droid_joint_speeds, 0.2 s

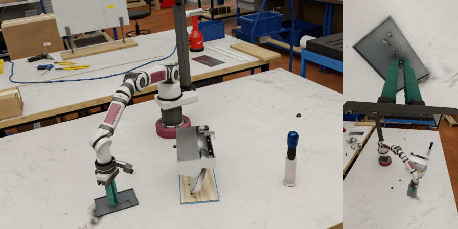R joints 45 69 49 -20 73 69, 394 -388 21, 0 0 -100, 73 -69 0, 10. Camera 1382 -471 818, -85 29 -45, 37 92 -10

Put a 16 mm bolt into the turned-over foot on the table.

[0.00, 0.04, 0.00, 0.01, -0.04, 0.01, 0.88]
